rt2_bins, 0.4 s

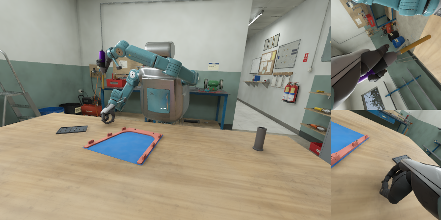R 481 -193 9, 10 27 -96, 96 -29 2, 0, tips 18 40 106, 20 52 107, 7 45 63. L 539 -237 381, 54 -76 -36, 82 56 3, 0, tips 66 -95 79, 21 -30 77, 5 -27 63. Base. Camera 1193 523 353, -89 -39 -24, -41 91 4

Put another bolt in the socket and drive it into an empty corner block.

0 128 128 133 128 128 128 255 128 128 128 128 128 128 128 128 128 129 129 125 129 127 135 254 128 128 128 128 128 128 128 128 128 128 128 128
